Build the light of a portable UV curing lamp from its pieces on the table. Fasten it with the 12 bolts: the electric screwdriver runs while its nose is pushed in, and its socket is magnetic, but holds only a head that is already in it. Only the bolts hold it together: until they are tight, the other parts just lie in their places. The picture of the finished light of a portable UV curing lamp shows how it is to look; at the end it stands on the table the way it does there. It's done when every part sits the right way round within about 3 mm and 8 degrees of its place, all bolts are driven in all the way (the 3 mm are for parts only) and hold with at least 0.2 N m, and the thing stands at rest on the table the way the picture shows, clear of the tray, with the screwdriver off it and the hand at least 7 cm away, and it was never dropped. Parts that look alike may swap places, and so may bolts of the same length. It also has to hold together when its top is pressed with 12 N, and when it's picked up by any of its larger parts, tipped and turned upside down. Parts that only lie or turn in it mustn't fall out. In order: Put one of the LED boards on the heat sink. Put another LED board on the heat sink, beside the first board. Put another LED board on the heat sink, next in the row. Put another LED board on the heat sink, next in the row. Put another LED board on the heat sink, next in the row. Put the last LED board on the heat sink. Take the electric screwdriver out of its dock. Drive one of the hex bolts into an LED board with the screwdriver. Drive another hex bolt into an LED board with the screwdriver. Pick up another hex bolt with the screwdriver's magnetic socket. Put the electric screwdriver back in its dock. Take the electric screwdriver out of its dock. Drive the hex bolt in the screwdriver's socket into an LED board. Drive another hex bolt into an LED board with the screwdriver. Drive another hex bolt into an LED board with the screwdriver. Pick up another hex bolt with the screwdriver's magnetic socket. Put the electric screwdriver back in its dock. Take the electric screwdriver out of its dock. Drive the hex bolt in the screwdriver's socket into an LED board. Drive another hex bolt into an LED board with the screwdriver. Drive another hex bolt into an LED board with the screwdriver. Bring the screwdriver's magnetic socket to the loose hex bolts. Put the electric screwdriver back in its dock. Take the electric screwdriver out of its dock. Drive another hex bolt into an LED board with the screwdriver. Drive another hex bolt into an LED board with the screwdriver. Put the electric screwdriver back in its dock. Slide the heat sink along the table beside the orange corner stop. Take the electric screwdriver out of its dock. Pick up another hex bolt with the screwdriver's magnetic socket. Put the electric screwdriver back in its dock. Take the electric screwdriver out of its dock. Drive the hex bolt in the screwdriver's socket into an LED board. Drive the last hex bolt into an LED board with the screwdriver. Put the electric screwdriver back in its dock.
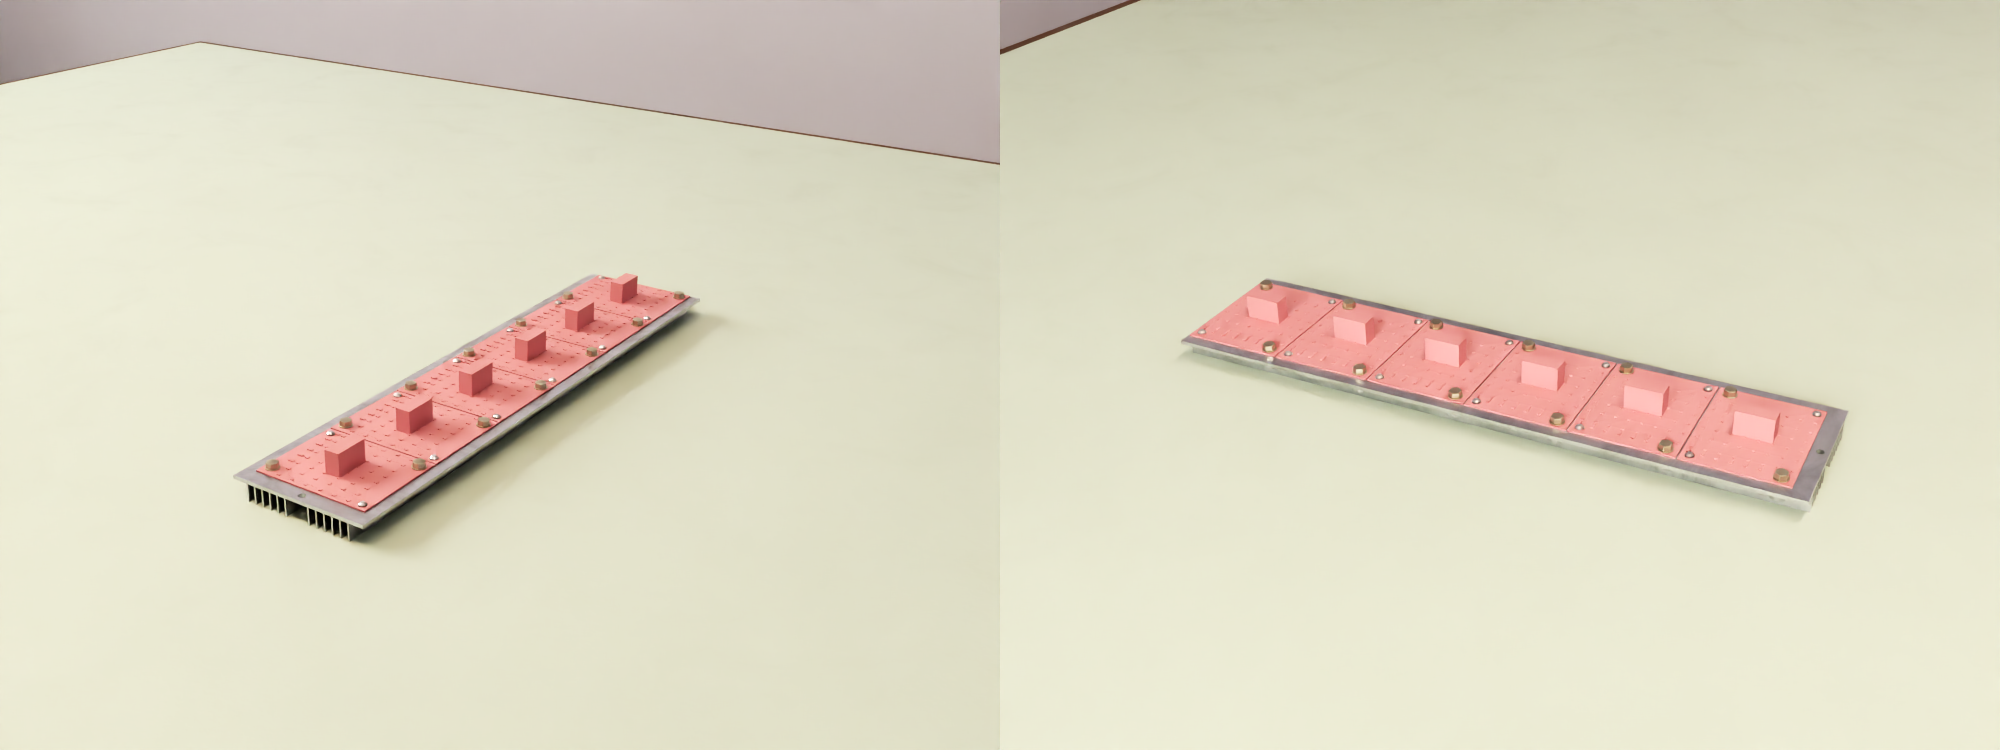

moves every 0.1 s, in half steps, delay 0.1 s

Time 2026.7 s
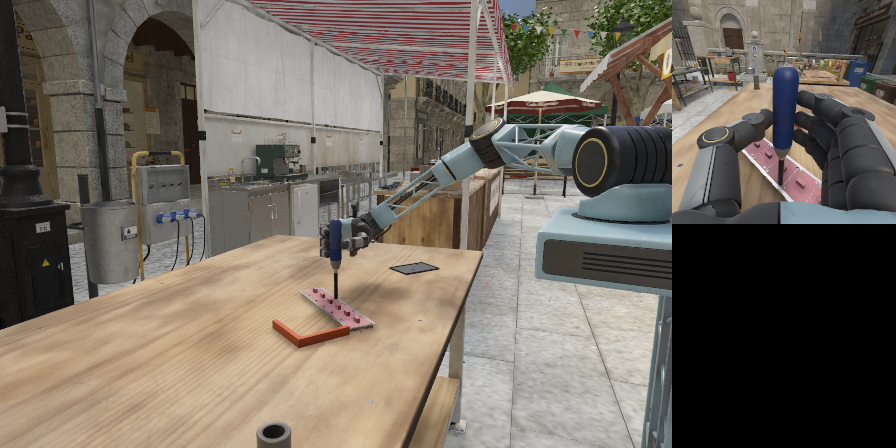C509 R501561547463500407407501537025t500475675i530523678m500523678r470523677e618495585

hold
hold
hold
hold
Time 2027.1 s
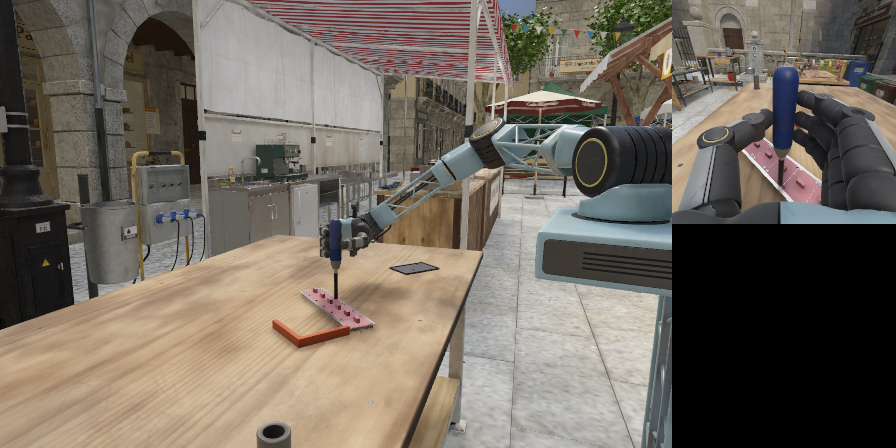C509 R501561547463500407407501537025t500475675i530523678m500523678r470523677e618495585

R500506500
hold
hold
hold
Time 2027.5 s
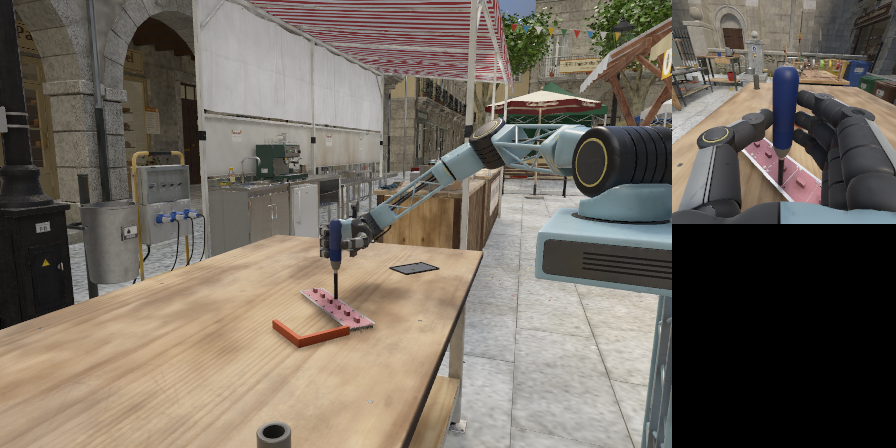C509 R501561547463500407407501537025t500475675i530523678m500523678r470523677e618495585

hold
hold
hold
hold
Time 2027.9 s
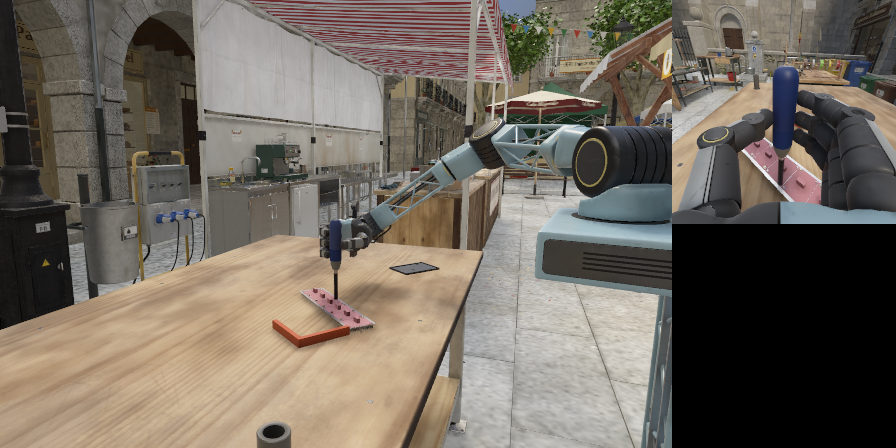C509 R501561547463500407407501537025t500475675i530523678m500523678r470523677e618495585

hold
R500506500i500484494m500485495r500484494
hold
Rr500485495
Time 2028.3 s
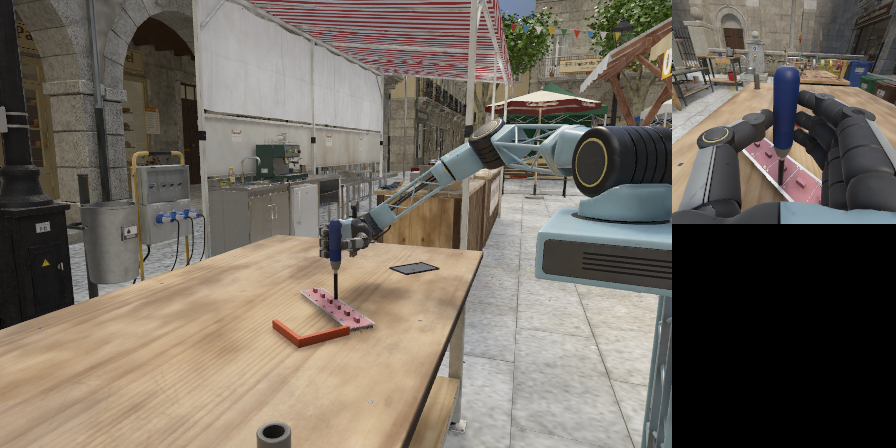C509 R501562547463500407407501537025t500476675i530524678m500524678r470524678e618495585

hold
Ri500485495
hold
hold
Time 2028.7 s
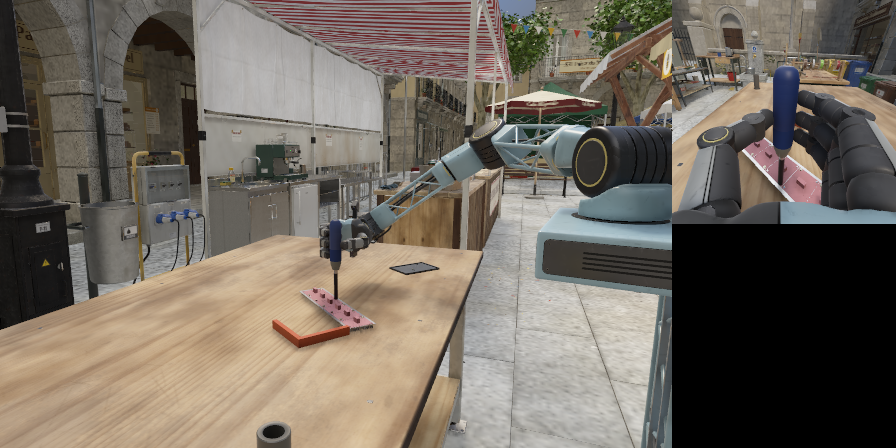C509 R501562547463500407407501537025t500475675i530524678m500524678r470524678e618495585

hold
hold
hold
hold
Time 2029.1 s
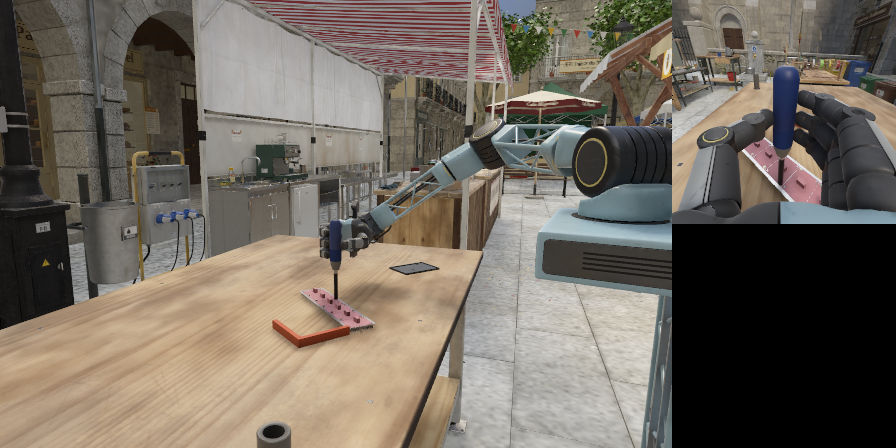C509 R501562547463500407407501537025t500475675i530524678m500524678r470524678e618495585

R500506500t500523491
hold
R500504500
hold
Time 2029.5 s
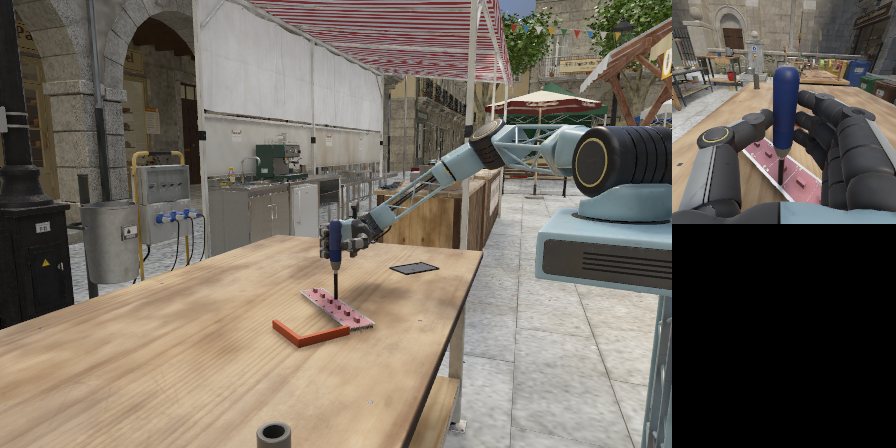C509 R501562547463500407407501537025t500475675i530524678m500524678r470524678e618495585

hold
R500506500
hold
hold
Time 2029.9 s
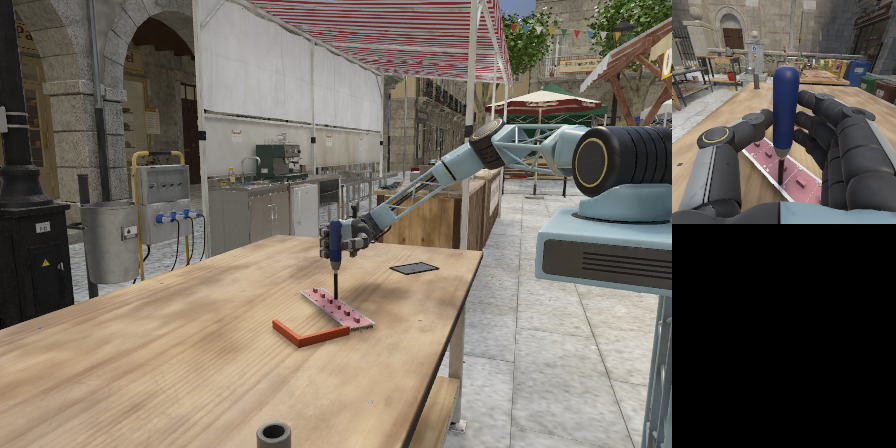C509 R501562547463500407407501537025t500475675i530524678m500524678r470524677e618495585

hold
hold
hold
hold
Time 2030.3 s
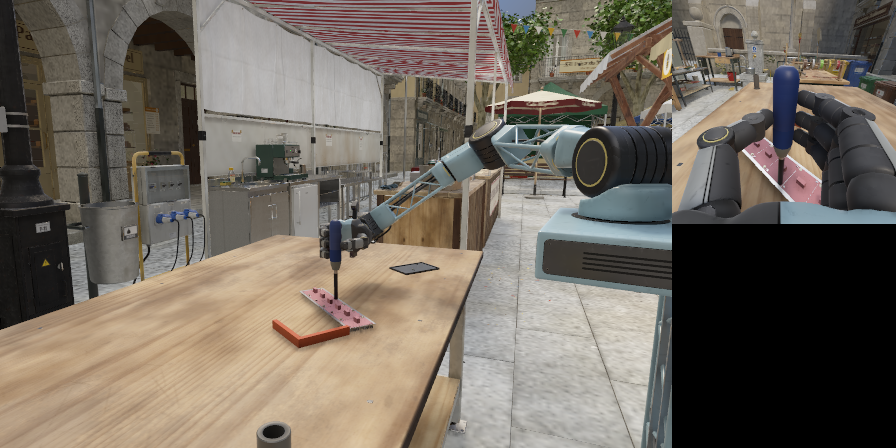C509 R501562547463500407407501537025t500475675i530524678m500524678r470524677e618495585

hold
hold
hold
Re471466493
hold
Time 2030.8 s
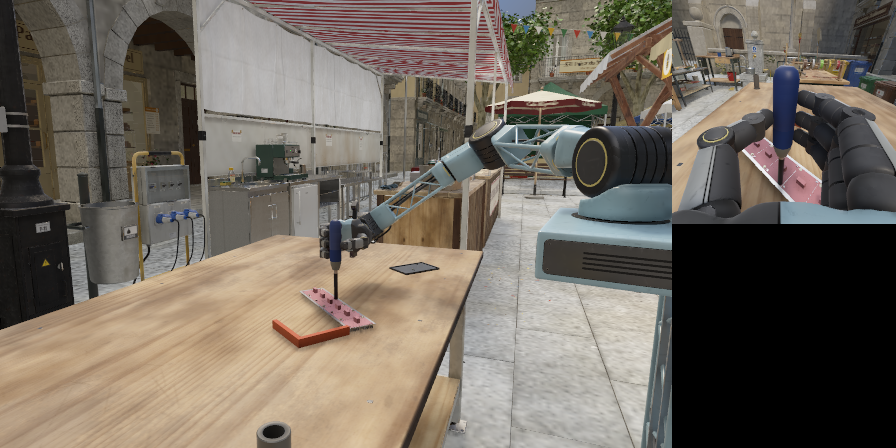C509 R501562547463500407407501537025t500475675i530524678m500524678r470524677e618495585

hold
hold
R500504500
hold
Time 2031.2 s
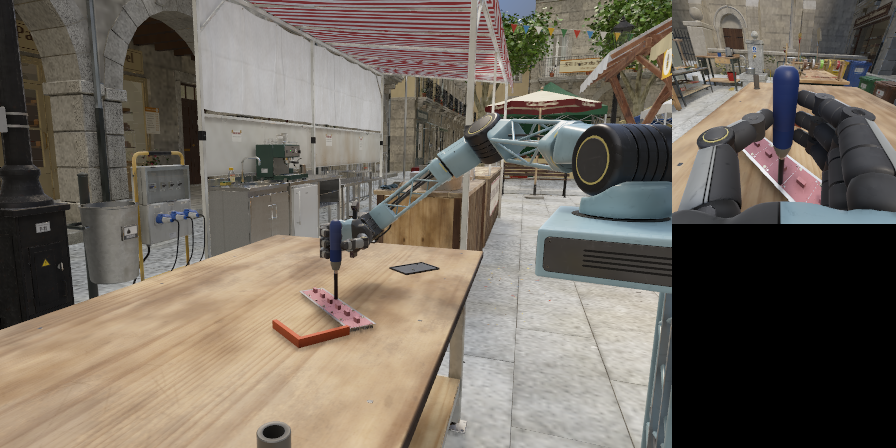C509 R501562547463500407407501537025t500475675i530524678m500524678r470524678e614491584

hold
hold
hold
hold
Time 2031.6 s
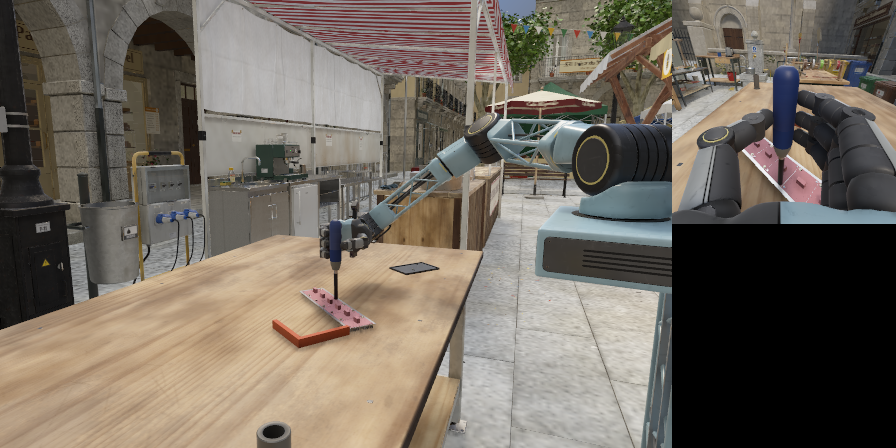C509 R501562547463500407407501537025t500475675i530524678m500523678r470524677e614491584

hold
hold
hold
hold
hold
hold
hold
hold
Rm500486495
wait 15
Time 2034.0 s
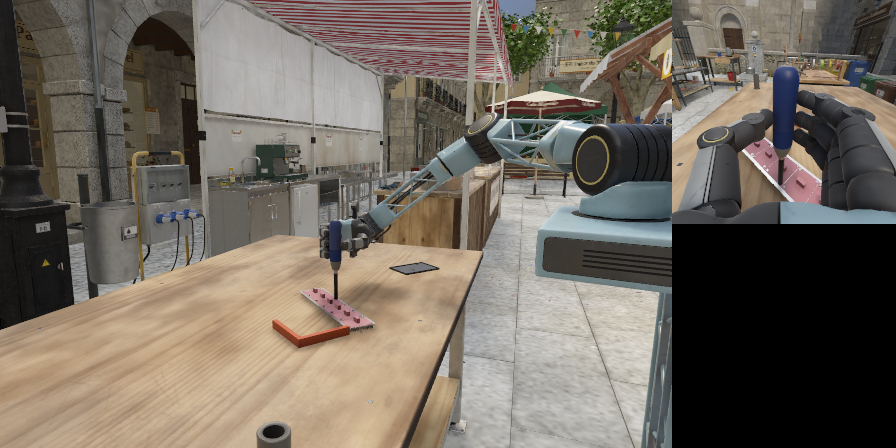C509 R501562547463500407407501537025t500475675i530524678m500523678r470524677e614491584

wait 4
R501502498
R501500498
R499498494504500498500
R493494486509500497500
R489494473519500493500
